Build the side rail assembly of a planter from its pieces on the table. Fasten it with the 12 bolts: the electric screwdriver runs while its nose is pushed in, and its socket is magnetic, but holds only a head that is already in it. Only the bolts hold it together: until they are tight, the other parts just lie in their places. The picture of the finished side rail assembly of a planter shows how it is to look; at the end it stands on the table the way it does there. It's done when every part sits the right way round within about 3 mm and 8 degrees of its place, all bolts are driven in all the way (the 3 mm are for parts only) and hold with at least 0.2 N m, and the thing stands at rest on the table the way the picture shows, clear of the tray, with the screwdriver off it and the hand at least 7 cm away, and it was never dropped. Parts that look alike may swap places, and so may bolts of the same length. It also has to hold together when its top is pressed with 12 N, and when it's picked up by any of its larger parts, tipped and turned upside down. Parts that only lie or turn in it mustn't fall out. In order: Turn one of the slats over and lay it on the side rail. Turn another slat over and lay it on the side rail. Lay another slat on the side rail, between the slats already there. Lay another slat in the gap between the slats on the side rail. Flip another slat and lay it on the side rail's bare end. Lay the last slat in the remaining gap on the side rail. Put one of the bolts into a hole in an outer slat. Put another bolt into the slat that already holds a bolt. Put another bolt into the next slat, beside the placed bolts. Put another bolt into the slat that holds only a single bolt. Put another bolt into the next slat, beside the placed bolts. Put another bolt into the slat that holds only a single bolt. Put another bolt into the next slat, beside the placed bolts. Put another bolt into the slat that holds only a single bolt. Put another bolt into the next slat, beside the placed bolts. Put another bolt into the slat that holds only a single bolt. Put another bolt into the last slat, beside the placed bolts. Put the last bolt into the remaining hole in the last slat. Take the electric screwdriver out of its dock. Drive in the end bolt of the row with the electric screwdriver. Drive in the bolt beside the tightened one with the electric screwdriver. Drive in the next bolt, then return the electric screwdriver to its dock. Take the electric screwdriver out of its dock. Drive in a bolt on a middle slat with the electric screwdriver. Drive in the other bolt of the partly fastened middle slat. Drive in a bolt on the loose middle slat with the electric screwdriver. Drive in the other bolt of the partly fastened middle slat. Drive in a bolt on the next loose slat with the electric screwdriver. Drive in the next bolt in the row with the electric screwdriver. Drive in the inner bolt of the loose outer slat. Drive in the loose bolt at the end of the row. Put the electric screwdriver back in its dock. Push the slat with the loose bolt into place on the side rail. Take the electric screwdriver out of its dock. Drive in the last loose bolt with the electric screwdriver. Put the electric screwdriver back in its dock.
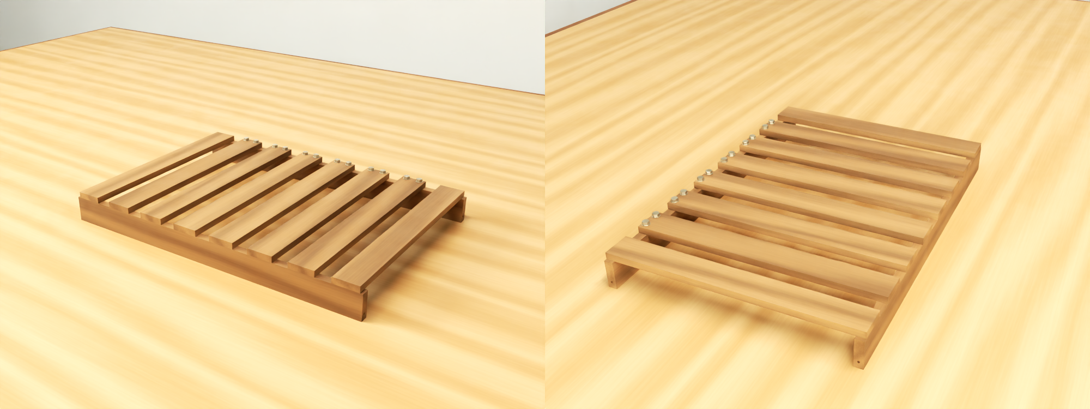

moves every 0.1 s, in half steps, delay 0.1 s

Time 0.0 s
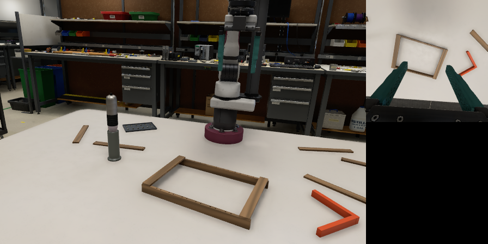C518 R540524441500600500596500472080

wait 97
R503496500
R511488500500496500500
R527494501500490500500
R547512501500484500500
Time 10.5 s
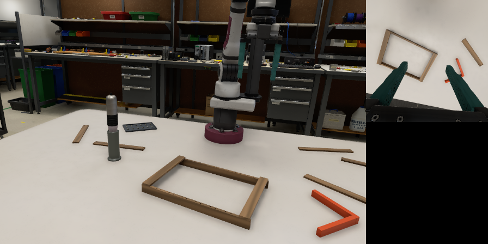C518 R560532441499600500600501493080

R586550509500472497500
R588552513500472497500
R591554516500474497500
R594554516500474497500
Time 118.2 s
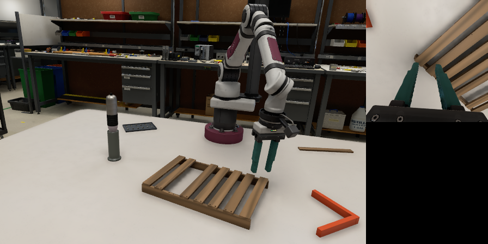C518 R569593427495600507405498468034

R588500541506472500500
R588502544506472500500
R591506547504472499500
R588506550504472499500
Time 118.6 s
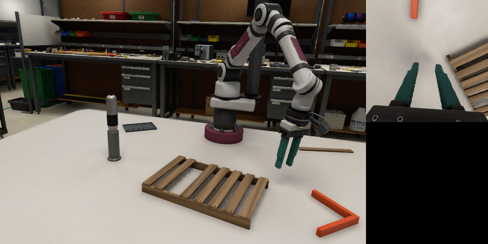C518 R586593436492599509413498450034

R586504552506472500500
R584504557504472501500
R584502560503470500500
R584502562503470500500
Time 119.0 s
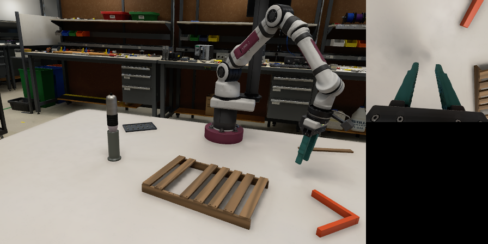C518 R605594448488599509426497433034

R582502562504472501500
R580506564506472500500
R580510567506470500500
R575510567504470501500
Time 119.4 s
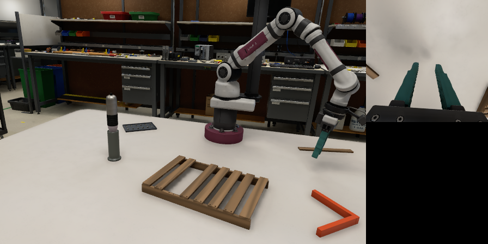C518 R622595462485598508443498418034

R570508565504470501500
R568512568504470501500
R566516573504468501500
R562514577503468500500
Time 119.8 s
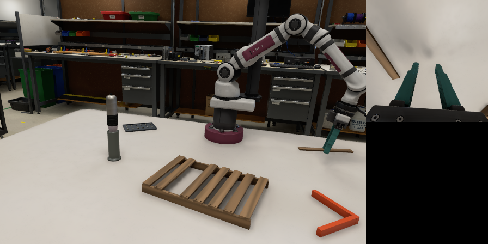C518 R638597477480598506464499407034

R556512577501470501500
R552514573501472501500
R546516567504476501500
R538518553504480501500
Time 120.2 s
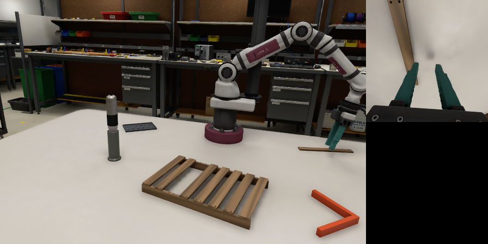C518 R650601494476597502488499401034

R526520539503486500500
R514520522501492499500
R507518510
R503510503
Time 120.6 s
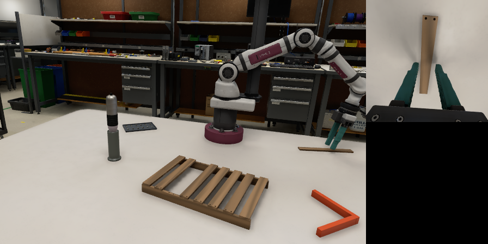C518 R654605500476597501496500400034

hold
hold
hold
hold
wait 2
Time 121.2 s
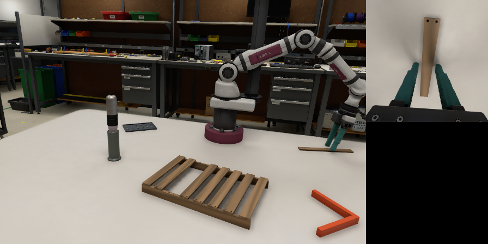C518 R654605500476597501495500400034

R500502500500500500497
R500510500500500500496
R503512500500500500509
R503508500500500500497
R500502500
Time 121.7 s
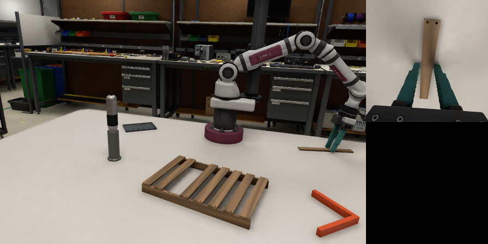C518 R655607500476597501495500400033

R499500501500500500497
R500500500500500500497
R500500500
hold
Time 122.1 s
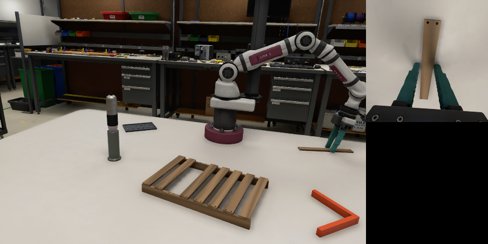C518 R654607500476597501495500400025

R500500500500500500497
hold
hold
R500500500500500500496
R500500500500500500509
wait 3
R497494497
R493480490500504500500
R483470475500510500500
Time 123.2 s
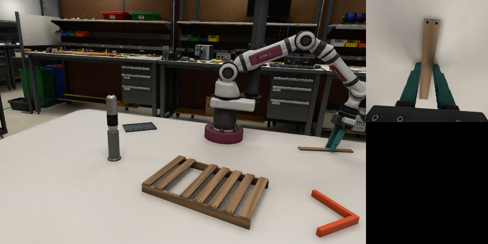C518 R654606500476597501495500400024

R468470455500518500500
R454474438499528501500
R442478430499532501500
R434482425499534501500
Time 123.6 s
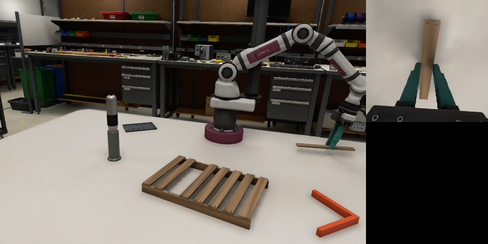C518 R644599487478597506475501403024

R430490423500536503500
R425494425500536503500
R424494429499534501500
R421496435499534501500
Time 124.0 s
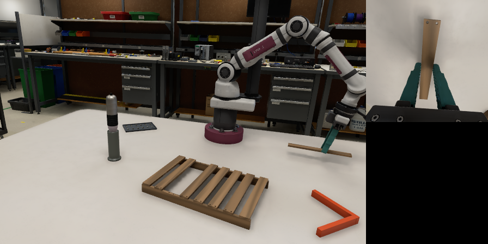C518 R630598472480597512453501412024

R421498438499534501500
R421498440499534504500
R421496443499534504500
R417494445499534501500
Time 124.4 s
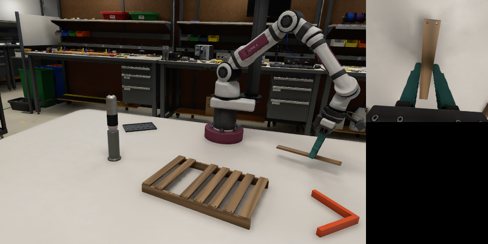C518 R613597459483597517431501427024

R412492448499532501500
R410492449500532503500
R407494449500534503500
R407496449499534501500
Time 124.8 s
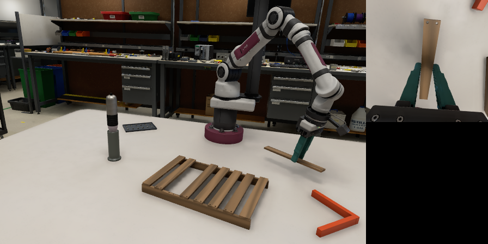C518 R594595448489597521415501447024

R407500449497532503500
R407502452499532504500
R406500459500534503500
R406500465499534501500
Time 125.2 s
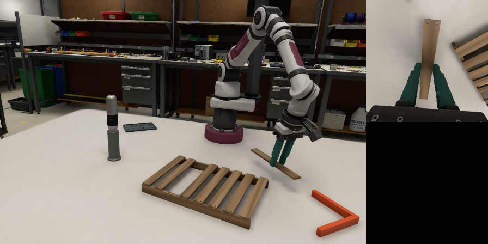C518 R573595437494597523404501471024

R405498466499534501500
R402500469500532503500
R401502473500532503500
R402504477500534503500
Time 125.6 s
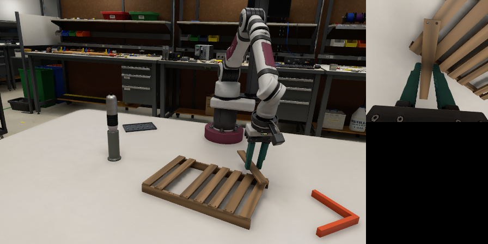C518 R549595430501597524400501499024

R399504480499534501500
R399504483499534501500
R399502483500534503500
R402504486500532503500
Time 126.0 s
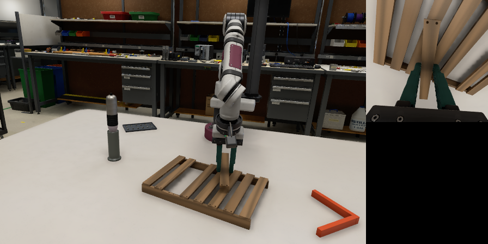C518 R530595426507597523403501522024

R412510490500530503500
R426514493500526503500
R439516494499520501500
R456516496499514501500
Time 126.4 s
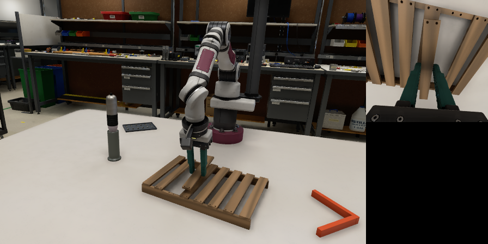C518 R513597425511597522410500543024

R476516502500508503500
R490514502
hold
hold
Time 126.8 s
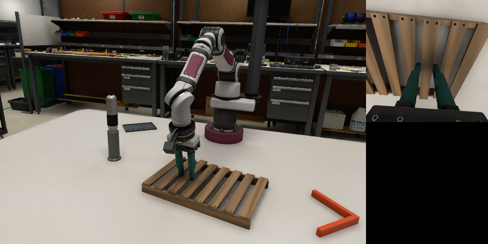C518 R508601425511597521412500547024

hold
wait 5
R499500501
R497500503
R499502501
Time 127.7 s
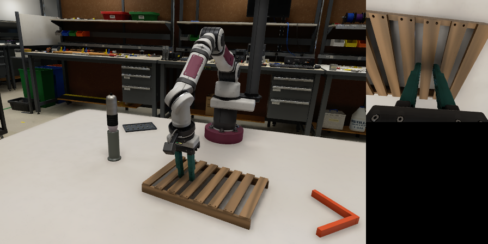C518 R508601425511597521412500547024

hold
R500502500
hold
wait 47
R501500501500500500515
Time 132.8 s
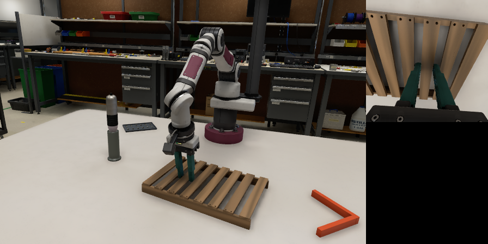C518 R508601425511597521412500547024

R501500501500500500507
hold
R500500500500500500497
hold
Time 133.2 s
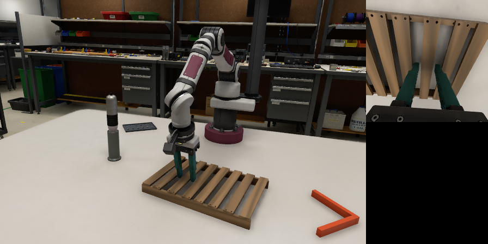C518 R508601425511597521412500547031

R500488500
R499470501500500500497
R493452507499500499500
R486436512499498499500
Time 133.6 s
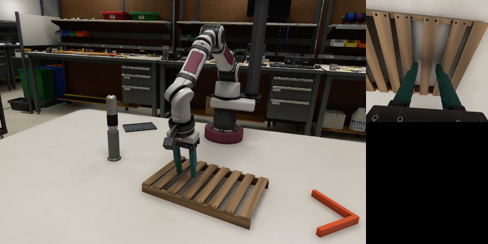C518 R507595426511597520412500547031

R471434527497494497497
R454440547496488496500
R444450560493486496497
R440460570493486496500
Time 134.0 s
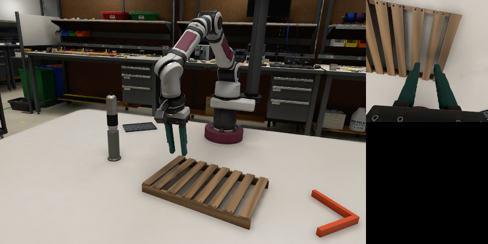C518 R498581435512598516409505540025

R438468576494486497497
R436472577493484499500
R439478580494484500497
R443482584494484500500
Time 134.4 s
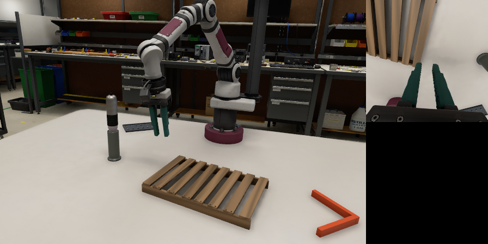C518 R484575452512599511405508530019

R445486586494482500497
R448488586496482501500
R450490586496484501497
R452494590497484503500
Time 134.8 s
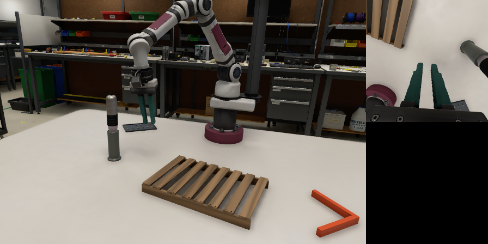C518 R473572470511599507402510517013

R455500593497484503500
R456502594497484503500
R459502594499482504500
R462504594499482504500
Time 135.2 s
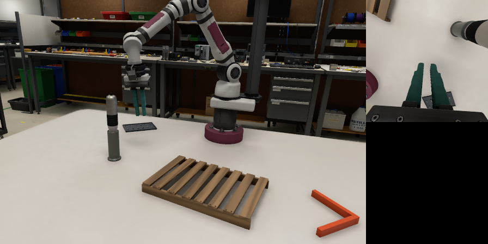C518 R463572491508600504400508504013

R463504595499484504503
R463506598500484506500
R468506600500482506497
R473506599501482504500
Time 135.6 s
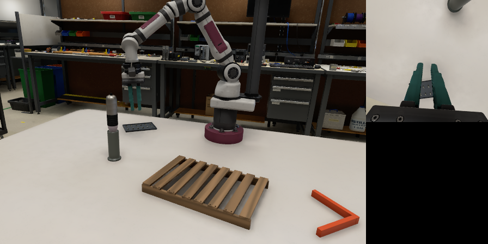C518 R456573512505600502401505491015

R476508602503482506500
R480512601503482506500
R483516601504484504500
R483522601504484504500
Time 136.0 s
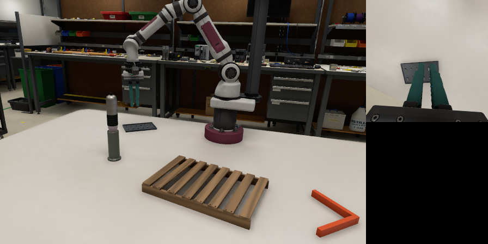C518 R451576537501600503403501477011

R487532599504484504500
R496540593506484503500
R501548576506486503500
R504554557506490503500
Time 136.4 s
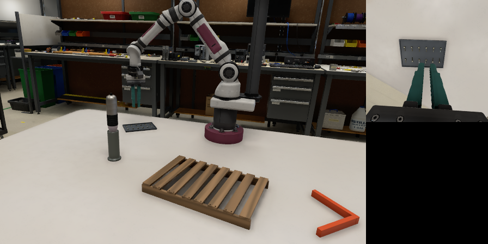C518 R450584553499600505406500467011

R503552537504492501500
R500548520
R500538508
R500526503
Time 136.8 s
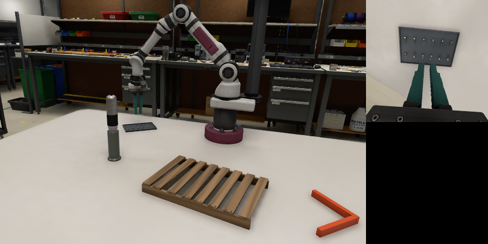C518 R451595559498600506407500464011

R499512501
R499504501
hold
hold
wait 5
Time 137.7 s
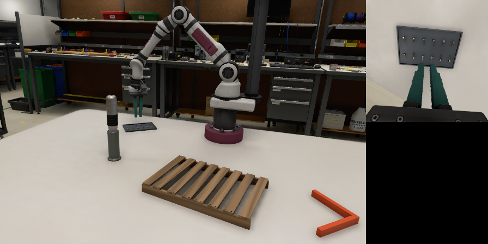C518 R451596559498600506407500464011

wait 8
R503504500
R507518498503504503500
R513530496506508503500
R517536494507508501500
R517532494506508503500
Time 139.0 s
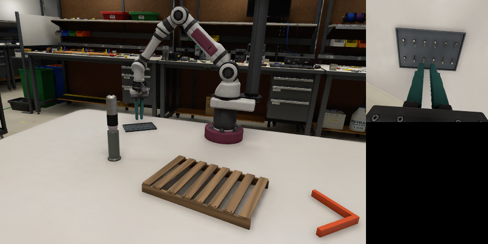C518 R453602558497599510405500468011

R511518497
R504506499
hold
hold
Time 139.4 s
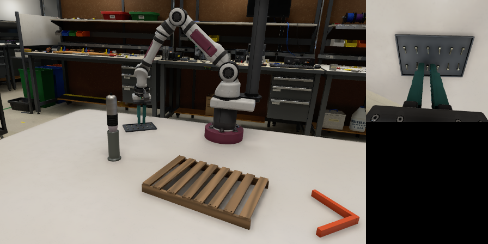C518 R455604558496599511405500470011

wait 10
R500502500
R499506501
R497510500
R497510500
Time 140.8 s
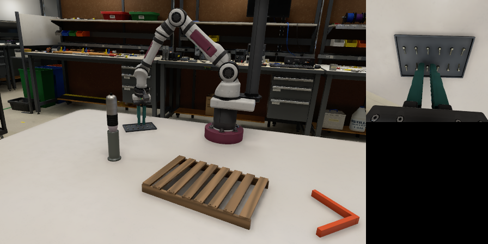C518 R454606558496599511405500470011

R499510501
hold
R500504500
R500502500500500500497
hold
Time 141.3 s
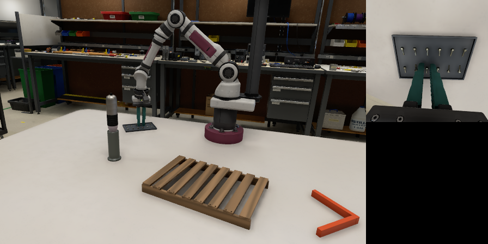C518 R454607558496599511405500470011

hold
R500502500500500500497
hold
hold
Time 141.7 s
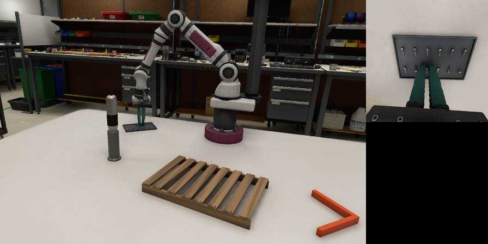C518 R454607558496599511405500470006

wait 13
R500496494
R498482484499500501500
R498474465494496506500
R498474439489492509500
R497476419483490512500
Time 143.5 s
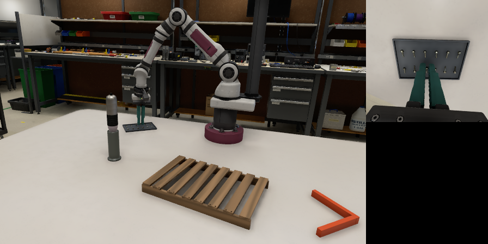C518 R454603552493599508405496468006

R497478408480490512500
R498484401479490510500
R503490394475488509500
R508492391475488506500
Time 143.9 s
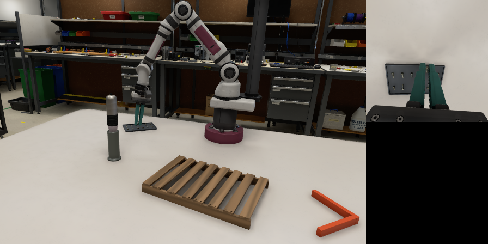C518 R454599532485599494409484463006

R511492394476488505500
R514492394475488503500
R515490395473488502500
R518488395473488499500
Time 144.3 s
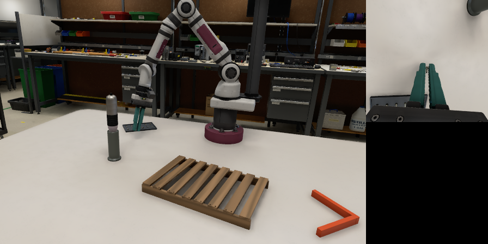C518 R456597508483596476413474458006

R522490396475488498500
R528492396475488498500
R532492398474488495500
R534492402474488492500
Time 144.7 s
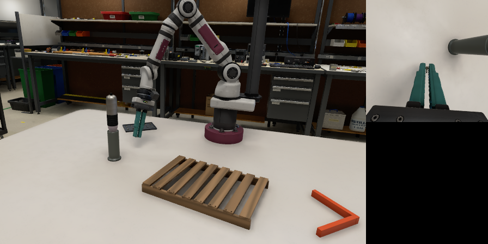C518 R463595483488590457416468456006

R532492403476488490500
R535492403477486489500
R540492402479486488500
R545492402479486488500
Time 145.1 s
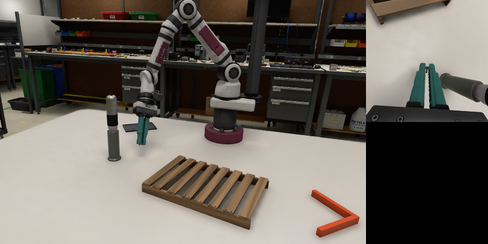C518 R469594465498583445418467453006

R551494402480486486500
R552494406481488485500
R551498410481488482500
R554498413481486482500
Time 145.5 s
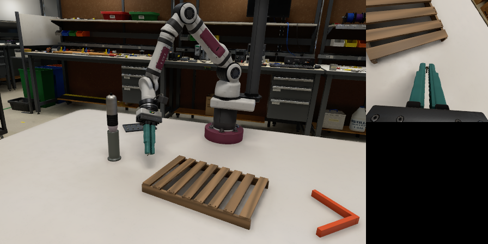C518 R480593444512575435419470450006

R558494411483484480500
R561494411486484480500
R564498414487486479500
R565500418487486479500
